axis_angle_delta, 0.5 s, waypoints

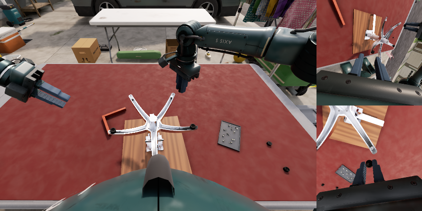R 544 -92 236, -1 0 -100, 83 56 -1, 17. L 409 296 298, 0 -71 -71, 0 -71 71, 30. Base. Head 0 47. Camera 109 0 598, 68 0 -73, 0 -100 0

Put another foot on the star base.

right position: 1.4 2.0 -0.4; rotation: -0.01 -0.06 1.00 2.9; gripper: 1.4
left position: 0.0 0.0 0.0
base: 0.0 0.0 0.0
head: 0.1 -0.1
